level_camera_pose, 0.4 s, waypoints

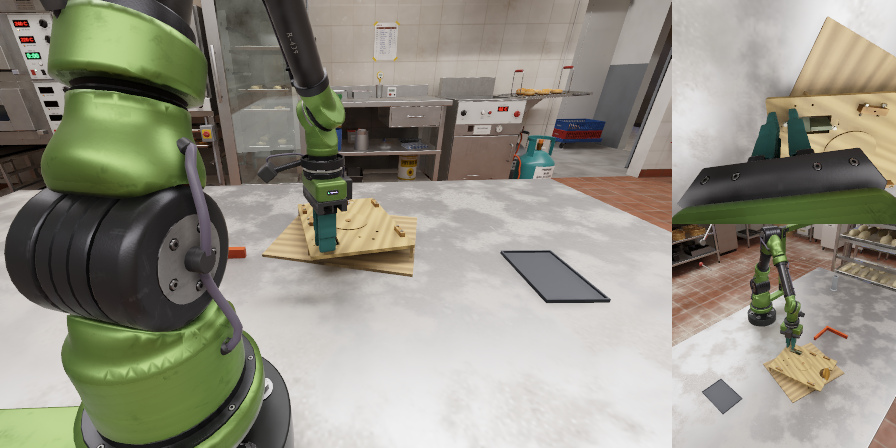R -23 264 488, 0 100 0, -33 0 94, 16. Camera 314, -1 43 90, 100 1 0
R494566372500600500467500594016

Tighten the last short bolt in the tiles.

R495566371500600500426500567013
